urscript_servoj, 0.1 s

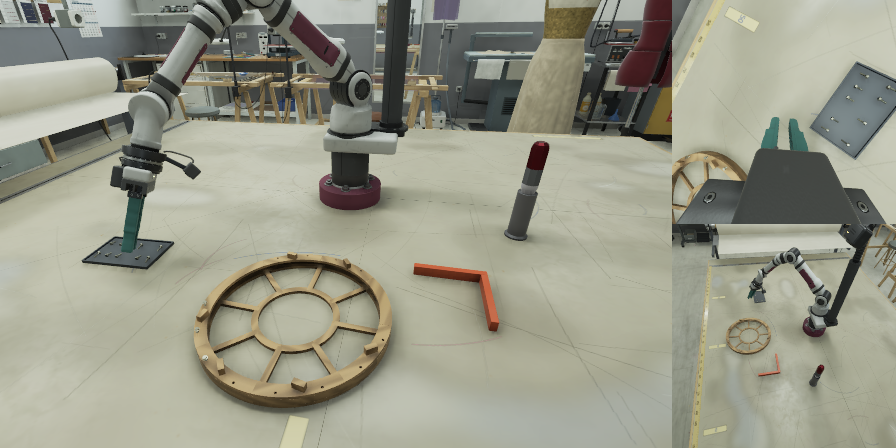R joints 42 45 92 23 24 -10, 435 -333 81, 43 -15 -89, -82 -48 -31, 14. Camera 882 136 418, -85 -17 -49, -19 98 -1
servoj([0.7270, 0.7783, 1.6138, 0.4049, 0.4103, -0.1816])
rq_move(211)

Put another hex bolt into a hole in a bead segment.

servoj([0.7804, 0.8112, 1.5217, 0.1526, 0.5778, -0.3665])
